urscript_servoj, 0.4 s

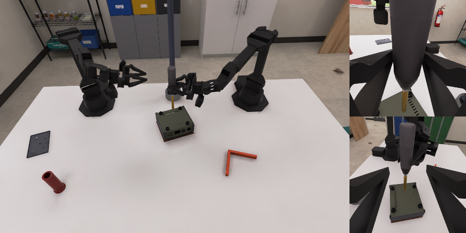R joints 33 -13 110 76 64 83, 280 -119 341, -12 96 -27, 98 15 11, 50. L joints 49 6 106 98 54 68, 261 -5 282, -22 -97 -12, -98 22 0, 35. Camera 974 6 810, -70 0 -71, 2 100 -2
servoj([0.5702, -0.2212, 1.9163, 1.3267, 1.1091, 1.4520]) # right
rq_move(63) # right
servoj([0.8467, 0.1124, 1.8432, 1.7019, 0.9472, 1.1848]) # left
rq_move(121) # left

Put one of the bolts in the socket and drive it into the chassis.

servoj([0.3536, -0.3841, 1.9698, 1.0339, 1.2426, 1.4433]) # right
rq_move(160) # left
